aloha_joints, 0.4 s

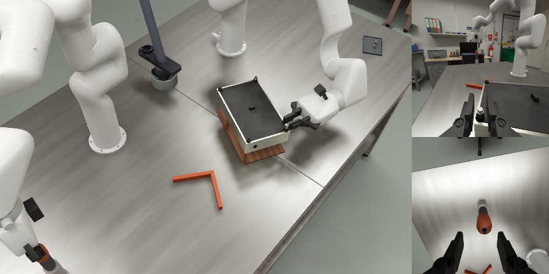R joints -1 2 -54 113 2 66 -136, 340 -718 246, 0 0 -100, -99 16 0, 55. L joints -2 45 8 99 75 94 -144, 531 43 144, -31 -95 0, -95 31 0, 20. Camera 857 -725 1065, -41 46 -79, 74 67 0
[-0.032, 0.789, 0.135, 1.737, 1.314, 1.641, -2.520, 0.23, -0.019, 0.030, -0.940, 1.969, 0.029, 1.153, -2.378, 0.62]

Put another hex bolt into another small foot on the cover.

[-0.052, 0.766, 0.129, 1.739, 1.301, 1.664, -2.503, 0.23, -0.019, 0.030, -0.940, 1.969, 0.030, 1.154, -2.378, 0.62]
